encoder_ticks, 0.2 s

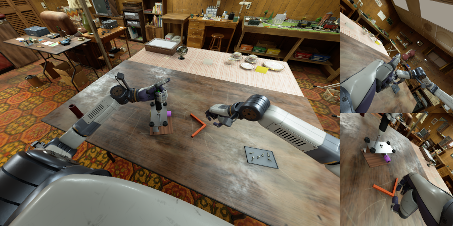R joints 68 38 -77 106 67 -57 11, 529 -38 164, 1 0 -100, 55 84 1, 7, tips 17 31 107, 18 63 107, 6 43 74, -10 40 66, -21 39 59. L joints 8 49 -6 110 127 -50 18, 465 172 310, -26 -96 -4, -96 26 -4, 0, tips 65 -95 79, 22 -35 63, 5 -33 65, -11 -32 65, -28 -42 73. Torso joints 702. Base. Head 22 49. Camera 121 28 650, 60 24 -76, 37 -93 0
2825,2475,1171,3249,2806,1398,2168,7,17,31,107,18,63,107,6,43,74,-10,40,66,-21,39,59,2134,2605,1979,3305,3498,1474,2258,0,65,-95,79,22,-35,63,5,-33,65,-11,-32,65,-28,-42,73,702,0,0,2048,2298,2610

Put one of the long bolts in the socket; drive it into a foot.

2805,2555,1187,3287,2790,1399,2207,7,17,31,107,17,63,107,6,43,74,-10,40,65,-21,39,59,2132,2599,1978,3299,3501,1471,2254,0,64,-96,80,22,-39,59,5,-37,59,-12,-34,60,-28,-41,72,701,0,0,2048,2297,2610
